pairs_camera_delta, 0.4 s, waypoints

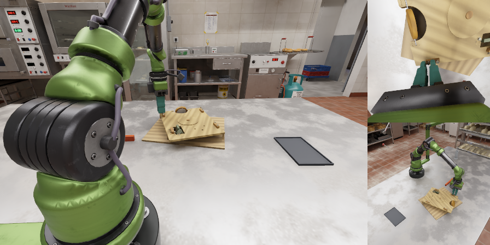R -95 -55 715, 2 90 43, 29 40 -87, 11. Camera 314, -1 -90 -43

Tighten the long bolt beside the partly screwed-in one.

position x=+0 y=+2 z=-3 rotation rx=-0.3 ry=-20.4 rz=-9.5
